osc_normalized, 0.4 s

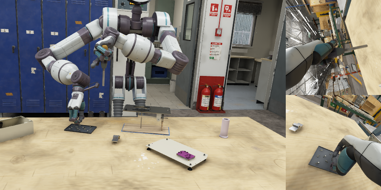R 624 -372 32, 5 12 -99, 91 -42 -1, 0, tips 24 46 133, 27 70 135, 9 54 93. L 793 -214 398, 78 47 -41, -55 83 -10, 0, tips 84 -118 98, 31 -50 97, 8 -46 75. Base. Camera 1966 -313 532, -95 20 -24, 19 98 6

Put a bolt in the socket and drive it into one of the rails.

[-0.028, 0.091, -0.144, 0.005, -0.003, -0.206, 1.00, 0.000, 0.000, 0.000, 0.000, 0.000, 0.000, 0.000, 0.000, 0.000, 0.000, 0.000, 0.000, 0.000, 0.000, 0.000, 1.00, 0.000, 0.000, 0.000, 0.000, 0.000, 0.000, 0.000, 0.000, 0.000, 0.000, 0.000, 0.000]
